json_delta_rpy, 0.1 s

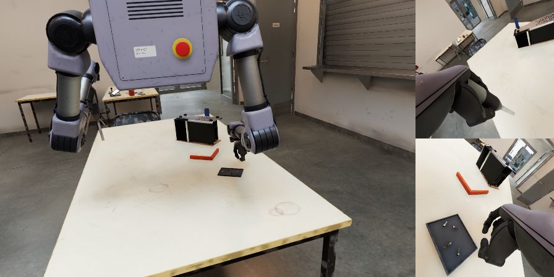R 398 -316 55, 0 1 -100, 100 4 0, 2, tips 15 34 108, 22 59 109, 5 43 74, -11 40 66, -27 37 59. L 477 329 359, 0 0 -100, -100 0 0, 23, tips 15 -20 124, 22 -61 125, 5 -55 124, -12 -43 55, -28 -40 50. Base. Camera -757 -3 591, 94 -13 -33, -16 -98 -7

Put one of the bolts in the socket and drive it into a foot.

{"right": {"position": {"x": 3.0, "y": 10.6, "z": -10.8}, "rotation": {"roll": 0.0, "pitch": 0.0, "yaw": 2.3}, "grip": 0.01}, "left": {"grip": 0.09}}
